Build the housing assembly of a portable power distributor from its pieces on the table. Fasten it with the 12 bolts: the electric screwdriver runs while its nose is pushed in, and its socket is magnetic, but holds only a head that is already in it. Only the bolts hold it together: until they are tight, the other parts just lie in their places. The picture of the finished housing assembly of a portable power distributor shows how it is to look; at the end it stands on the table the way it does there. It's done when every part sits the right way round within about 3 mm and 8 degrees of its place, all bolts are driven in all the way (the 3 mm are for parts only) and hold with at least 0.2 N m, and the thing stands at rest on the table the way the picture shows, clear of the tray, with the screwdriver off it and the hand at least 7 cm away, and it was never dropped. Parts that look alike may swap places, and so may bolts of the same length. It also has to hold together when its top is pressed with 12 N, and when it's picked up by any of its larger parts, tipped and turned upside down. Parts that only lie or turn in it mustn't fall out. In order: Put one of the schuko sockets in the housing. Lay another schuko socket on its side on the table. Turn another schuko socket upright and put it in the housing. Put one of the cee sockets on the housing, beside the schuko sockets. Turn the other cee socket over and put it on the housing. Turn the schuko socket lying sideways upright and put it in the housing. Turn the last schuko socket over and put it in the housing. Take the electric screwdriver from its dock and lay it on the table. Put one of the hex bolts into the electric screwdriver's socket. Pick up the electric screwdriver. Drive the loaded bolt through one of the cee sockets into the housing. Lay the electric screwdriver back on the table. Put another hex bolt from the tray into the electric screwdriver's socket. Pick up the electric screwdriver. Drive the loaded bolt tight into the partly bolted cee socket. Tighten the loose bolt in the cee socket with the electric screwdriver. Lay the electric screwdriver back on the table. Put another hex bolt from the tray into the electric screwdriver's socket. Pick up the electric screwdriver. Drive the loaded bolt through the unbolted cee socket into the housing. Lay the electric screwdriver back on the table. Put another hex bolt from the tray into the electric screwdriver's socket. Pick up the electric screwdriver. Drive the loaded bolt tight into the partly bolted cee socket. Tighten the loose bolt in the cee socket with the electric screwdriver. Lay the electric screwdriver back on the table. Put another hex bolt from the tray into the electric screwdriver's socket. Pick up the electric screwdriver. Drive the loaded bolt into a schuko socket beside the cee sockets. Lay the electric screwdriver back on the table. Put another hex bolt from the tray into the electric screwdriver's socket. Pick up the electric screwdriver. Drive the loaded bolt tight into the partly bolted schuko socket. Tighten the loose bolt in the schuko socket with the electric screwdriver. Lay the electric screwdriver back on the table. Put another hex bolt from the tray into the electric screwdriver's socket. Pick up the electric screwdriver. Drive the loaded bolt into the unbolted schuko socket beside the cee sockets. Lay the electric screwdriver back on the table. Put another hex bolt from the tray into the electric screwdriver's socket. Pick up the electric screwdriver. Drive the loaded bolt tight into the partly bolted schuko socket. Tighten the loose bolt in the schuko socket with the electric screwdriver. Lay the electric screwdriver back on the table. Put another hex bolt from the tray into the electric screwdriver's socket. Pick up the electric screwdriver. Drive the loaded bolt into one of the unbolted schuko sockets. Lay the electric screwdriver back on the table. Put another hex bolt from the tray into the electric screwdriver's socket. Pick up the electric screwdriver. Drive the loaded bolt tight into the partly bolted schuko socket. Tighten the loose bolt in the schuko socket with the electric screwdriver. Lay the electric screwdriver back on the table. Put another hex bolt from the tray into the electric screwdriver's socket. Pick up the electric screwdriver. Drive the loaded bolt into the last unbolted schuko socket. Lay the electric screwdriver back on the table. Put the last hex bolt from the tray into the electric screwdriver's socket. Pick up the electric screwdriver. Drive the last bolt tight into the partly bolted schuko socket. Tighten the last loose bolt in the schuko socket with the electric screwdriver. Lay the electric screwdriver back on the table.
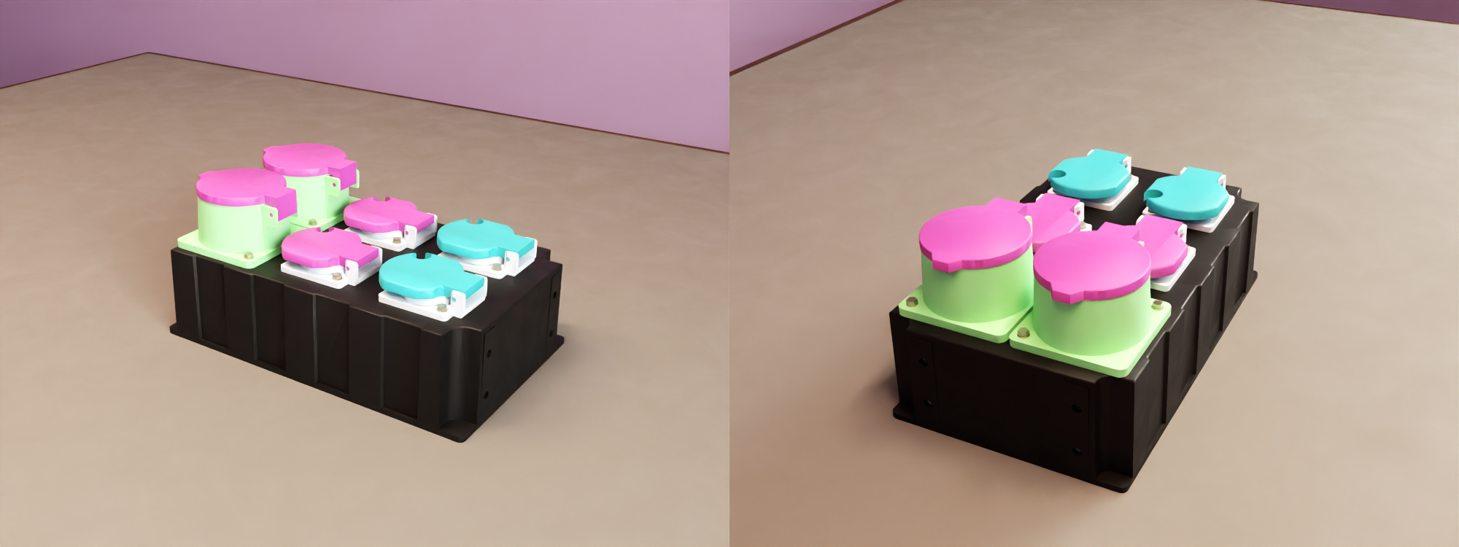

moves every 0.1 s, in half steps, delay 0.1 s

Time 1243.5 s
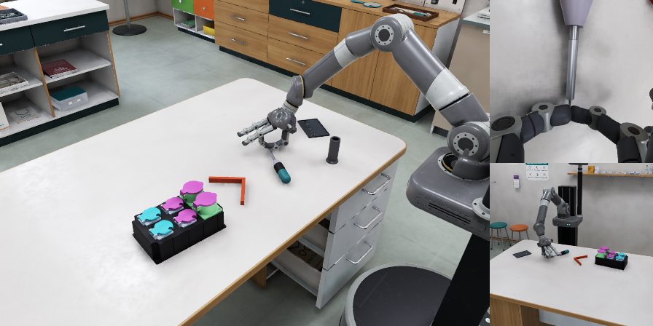C535 R522725599455588487415453475000t500489658i530612666m500506660r470617664e610597562

hold
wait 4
Rr500501499
Rt500499500i500504498m500501500r500503498
Rt500496500i500509493m500506500r500505496
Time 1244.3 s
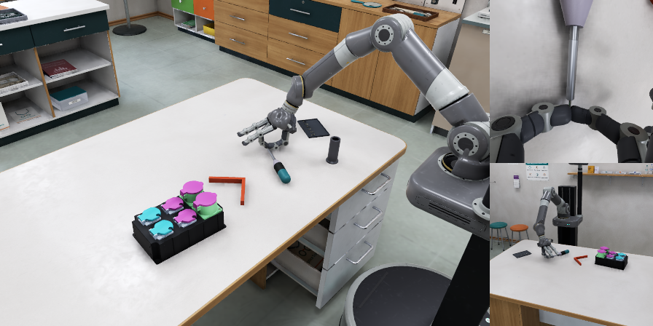C535 R522725599455588487415453475000t500489658i530613666m500506660r470617664e610597562

Rt500494500i500511491m500508500r500508493
Ri500505495m500507500
Ri500508493
Ri500505496
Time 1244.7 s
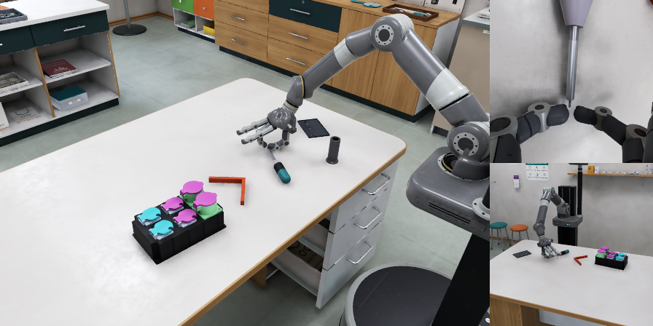C535 R522725599455588487415453475007t500484658i530619662m500514660r470624658e610597562

Ri500505496
R500498500i500502498
R500492503
R499484504
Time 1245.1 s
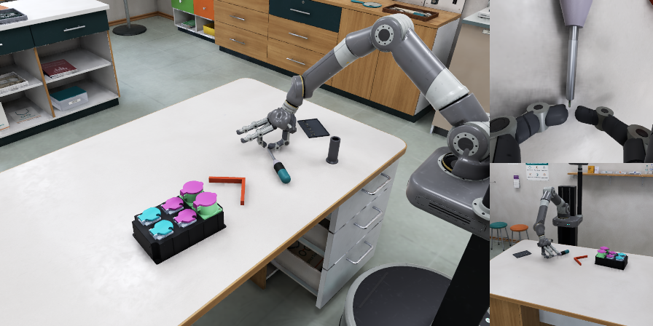C535 R522724600455588487415453475008t500483657i530623659m500515660r470625657e610597562

R500466506i500503497
R500452503i500503497
R500454500
R498468499
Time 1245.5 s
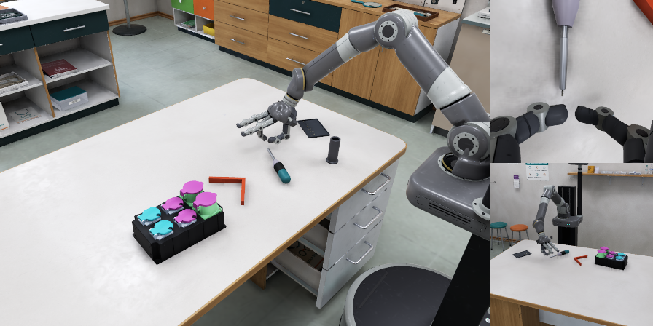C535 R522715600455588487415453475009t500483657i530622659m500515660r470625657e612593559

R499484502
hold
hold
hold
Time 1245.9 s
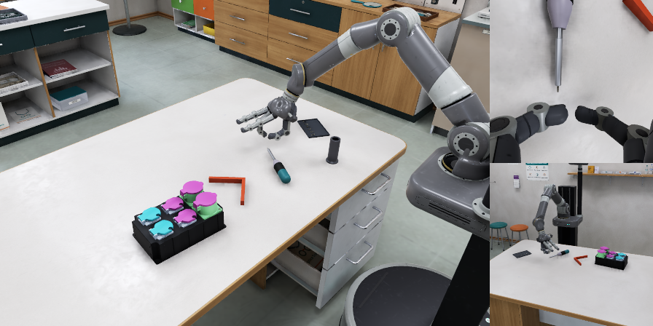C535 R522713600455588487415453475009t500483657i530622659m500515660r470625657e612592558

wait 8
Rt500499501m500501501r500499500
Rt500489510i500498502m500510509r500494505
Rt500467521i500487510m500535520r500484512
Rt500444520i500476515m500556518r500474517
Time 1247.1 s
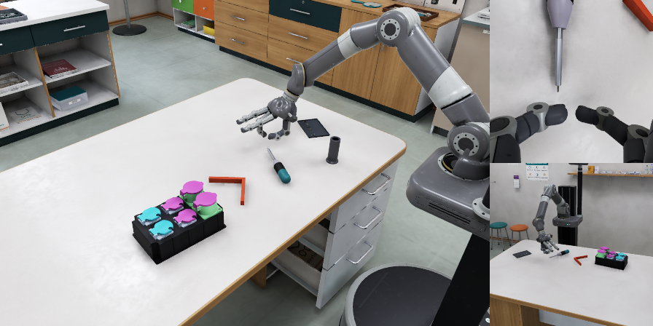C535 R522713600455588487415453475013t500481660i530622660m500517663r470623658e612592558

Rt500439509i500478513m500561507r500472516
Rt500453499i500488506m500541499
Ri500498500m500520497
Rt500488496i500503497m500508498
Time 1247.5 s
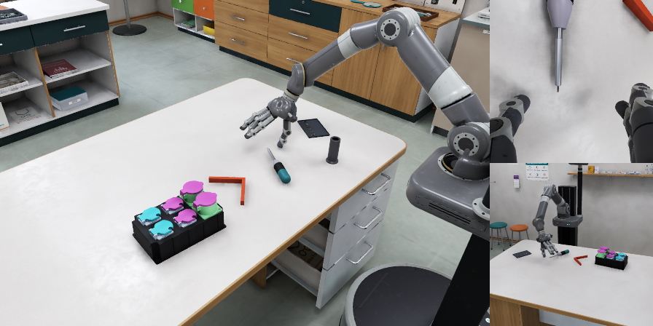C535 R522713600455588487415453475141t500419679i530593679m500583680r470594677e612592558

Rt500495498
Ri500505496
hold
Ri500505496
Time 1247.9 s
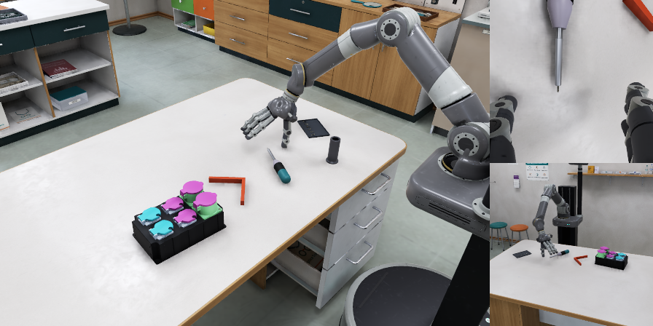C535 R522713600455588487415453475152t500408676i530590680m500590678r470591678e612592558

Rt500503500i500499497m500497500r500497500
R501494496t500512500i500491497m500489500r500488500
R503488490500500497500t500512500i500489497m500488500r500488500
R508482475502500491500t500511500m500489500r500489500
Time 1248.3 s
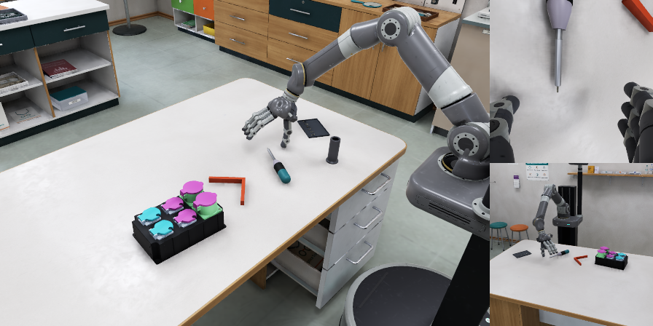C535 R522713600455588487415453475145t500414676i530581680m500583679r470582678e612591558

R511482459503500487500t500508500i500490499m500489500r500489500
R513484441505500481500t500507500i500488500m500489500r500489500
R518490426508500475500t500506500i500488500m500489500r500489500
R520496417509500474500t500507500i500488500m500489500r500489500
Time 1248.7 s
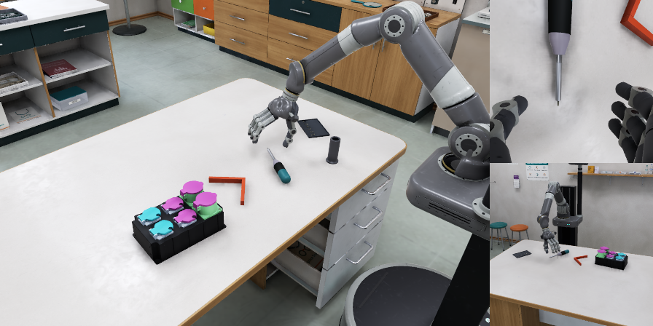C535 R525709590465593490411464474121t500425676i530569678m500569678r470569678e611586549

R522500414507500472500t500507500i500488500m500489500r500488500e473480414
R524504416506500471500t500508499i500488500m500489500r500488500
R520506417509500471500t500509499i500488500m500489500r500488500
R516506428508500475500t500510500i500488500m500489500r500488500
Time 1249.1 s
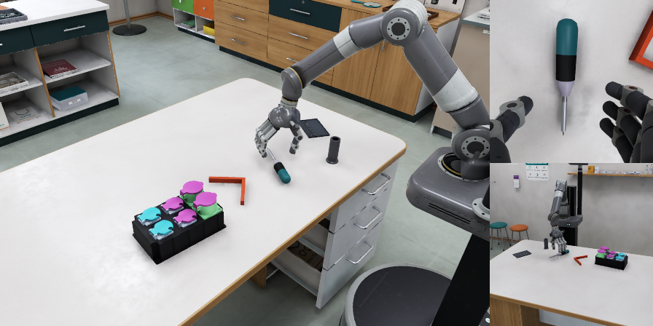C535 R530710571484599495405484473100t500433676i530555678m500555678r470555678e606581532

R513502438505500478500t500510500i500488500m500488500r500488500
R513500453504500483500t500511500i500488500m500488500r500488500
R509500468503500487500t500511500i500495500m500495500r500495500
R506500484t500510500i500495500m500495500r500496500
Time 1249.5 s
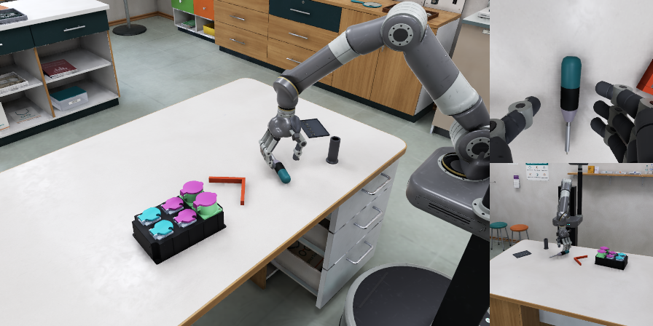C535 R534710559499600500404499473072t500446676i530540678m500541678r470540678e602580519

Rt500511500r500498500
Rt500512500m500497500
Rt500504499i500497499m500496499r500496499
Rt500512498i500493499m500492499r500492499
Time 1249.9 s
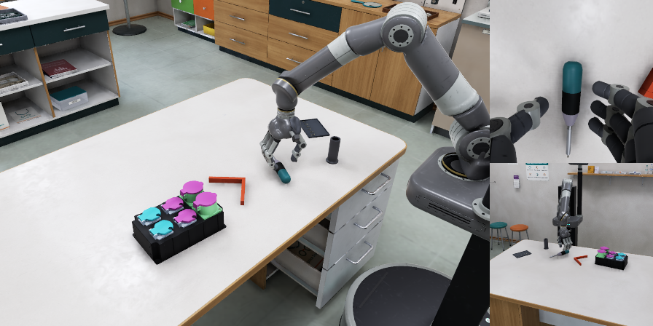C535 R534710558500600500404500473059t500456676i530538678m500539678r470538678e602580519

Rt500519496i500489498m500488498r500489498
Rt500517496i500492498m500492498r500492498
Rt500496501i500506501m500506501r500506501
Ri500509502
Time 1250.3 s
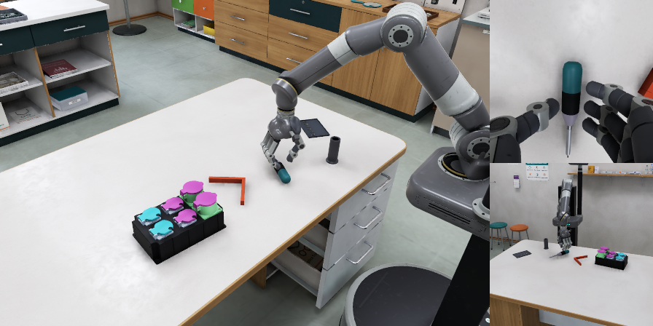C535 R534710558500600500404500473033t500472673i530528676m500528676r470528676e602581519

Rt500489503
hold
Rm500501500
hold
R500502500
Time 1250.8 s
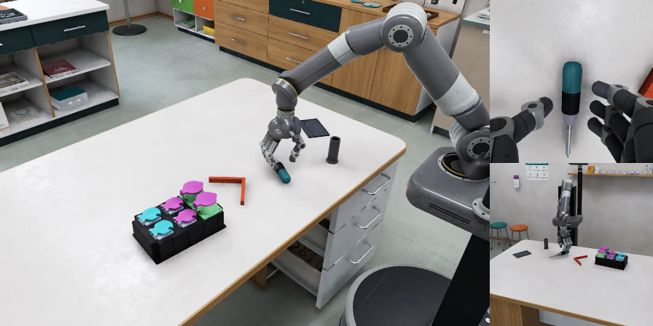C535 R534710558500600500404500473054t500461676i530537678m500537678r470537678e602581519

R501510498
R500522497
R498534499
R500540500
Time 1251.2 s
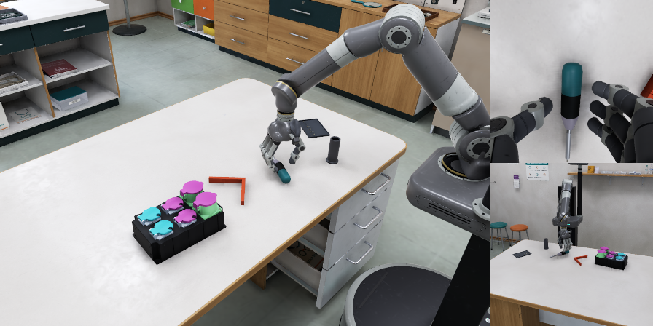C535 R534714558500600500404500472054t500461676i530537678m500537678r470537678e601581519

R500538500
R500532500
R498524499
R498514499
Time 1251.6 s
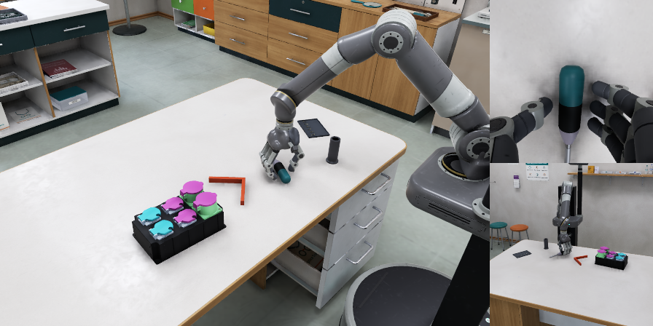C535 R534721558500600500404500473054t500461676i530537678m500537678r470537678e597585521

hold
hold
Rt500503500i500497500m500497500r500497500
Rt500505500i500495500m500495500r500495500
Rt500505500i500495500m500495500r500495500
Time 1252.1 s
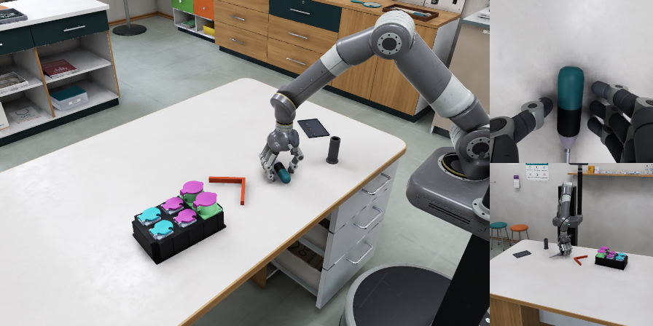C535 R534723558500600500404500473052t500462676i530536678m500536678r470536678e596586521

Rt500505500i500495500m500495500r500495500
Rt500505500i500495500m500495500r500495500
Rt500505500i500495500m500495500r500495500
Rt500505500i500495500m500495500r500495500
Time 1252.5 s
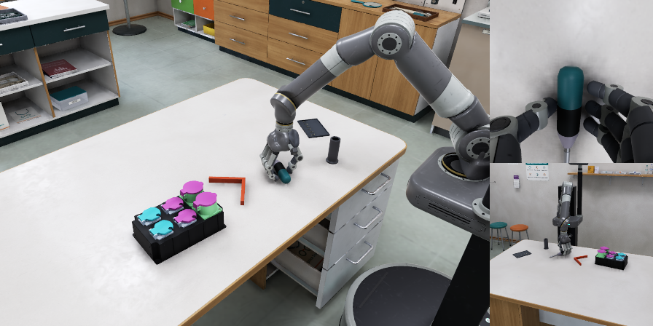C535 R534723558500600500404500473038t500468676i530529678m500529678r470529678e596586521

Rt500499500i500495500m500495500r500495500
Rt500499500i500495500m500495500r500495500
Ri500495500m500495500r500495500
Ri500499500m500494500r500499500
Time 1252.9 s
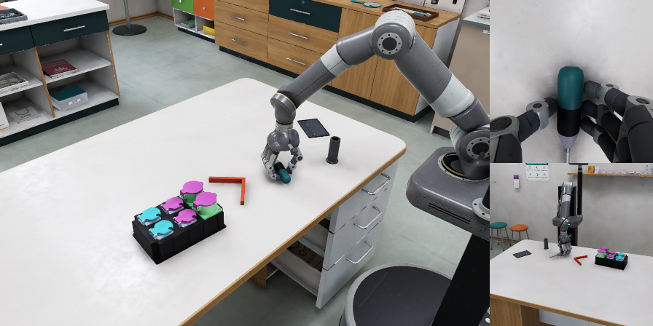C535 R534722558500600500404500473034t500467676i530524678m500525678r470524678e596586521

Rt500508498i500497499m500497499r500497499
Rt500519494i500493497m500493497r500492497
Rt500527490i500488496m500488495r500487496
Ri500487495m500487495
Ri500486495m500486495r500486495
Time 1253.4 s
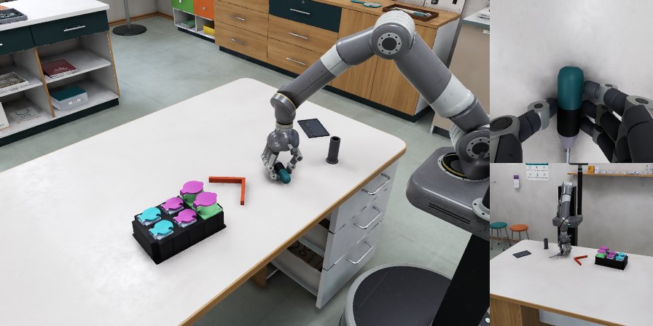C535 R534723558500600500404500473030t500470675i530523678m500523678r470523678e596586521

hold
Ri500486496
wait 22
Ri500486495
hold
hold
hold
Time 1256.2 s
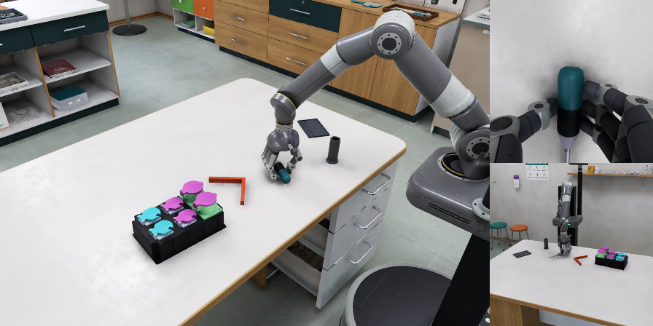C535 R534723558500600500404500473030t500470675i530523678m500523678r470523678e596586521

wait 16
Rt500524492
Rm500485495
hold
hold
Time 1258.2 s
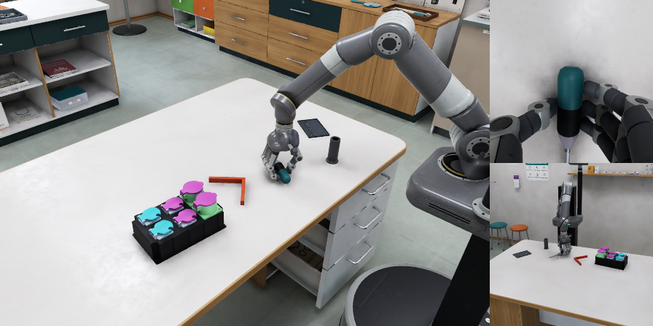C535 R534723558500600500404500473030t500470675i530523678m500523678r470523678e596586521

Rm500486495
hold
hold
hold
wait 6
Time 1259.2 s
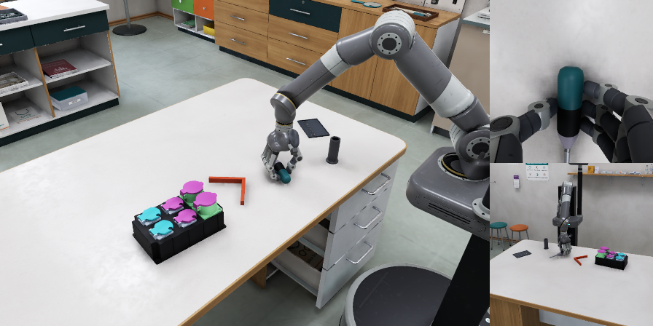C535 R534723558500600500404500473030t500470675i530523678m500523678r470523678e596586521

hold
hold
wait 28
R500492500
R497482497
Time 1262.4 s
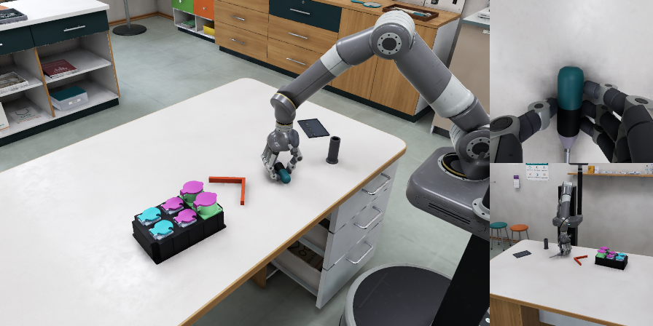C535 R534723558500600500404500473030t500470675i530523678m500523678r470523678e596586521

R489466491494506500500
R480450480488510498500
R469438472483516496500
R461432459475520495500
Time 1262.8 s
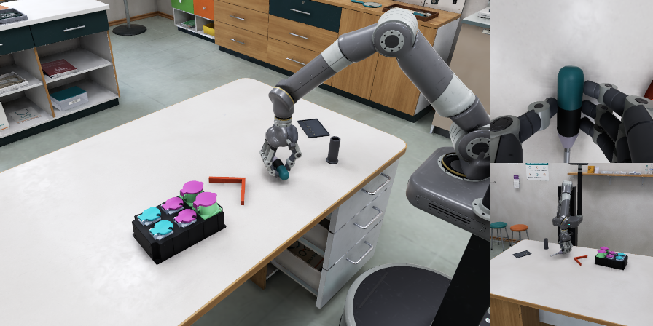C535 R531715555501600494402499478030t500470676i530523678m500523678r470523678e598584521

R455428451470524496500e495506509
R449426449469526497500
R447428448467528499500
R450434445466528500500
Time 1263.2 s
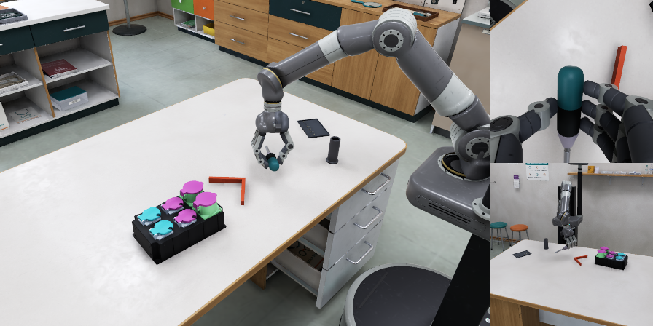C535 R520699543500596472400499496030t500470676i530523678m500523678r470523678e597586524

R453436447465528502500
R453436445465528505500
R454436446465528507500
R454436446467528509500
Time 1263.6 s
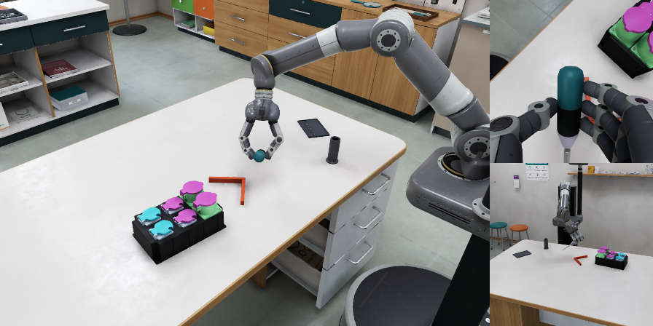C535 R511687533492587452401500515030t500470676i530523678m500523678r470523678e597586526

R453436447468528510500
R452438442467528511500
R454438443468528513500e516482490
R455436444469528516500
